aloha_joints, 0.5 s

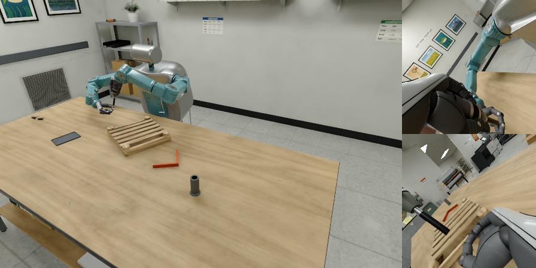R joints 83 65 -77 114 147 -35 16, 477 -97 109, -50 85 -16, 86 46 -21, 0, tips 18 40 106, 19 52 108, 7 45 62. L joints 114 25 -66 96 122 -65 -38, 481 -44 249, 5 -35 -94, 33 89 -31, 25, tips 19 -27 124, 24 -67 124, 6 -67 124. Torso joints 109. Base. Camera 1487 1180 761, -75 -45 -49, -50 87 -2
[1.989, 0.435, -1.144, 1.676, 2.136, -1.138, -0.671, 0.26, 0.019, -0.027, 0.124, 0.024, -0.067, 0.124, 0.006, -0.067, 0.124, 1.448, 1.137, -1.335, 1.991, 2.570, -0.617, 0.284, 0.00, 0.018, 0.040, 0.106, 0.019, 0.052, 0.108, 0.007, 0.045, 0.062, 0.109, 0.000, 0.000, 0.000]

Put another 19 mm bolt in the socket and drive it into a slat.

[1.966, 0.435, -1.154, 1.697, 2.115, -1.117, -0.670, 0.10, 0.021, -0.059, 0.111, 0.021, -0.049, 0.118, 0.005, -0.053, 0.118, 1.448, 1.137, -1.336, 1.991, 2.570, -0.617, 0.284, 0.00, 0.019, 0.044, 0.104, 0.020, 0.048, 0.105, 0.007, 0.045, 0.063, 0.110, 0.000, 0.000, 0.000]
